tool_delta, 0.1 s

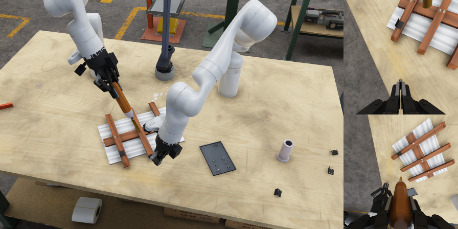R -187 685 796, 38 91 -17, 20 10 97, 30. L -43 886 655, -27 96 4, 64 14 76, 2. Camera 1014, 0 71 70, 100 0 0

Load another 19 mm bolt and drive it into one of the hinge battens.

R470473507507474505470 L496511456508519485498
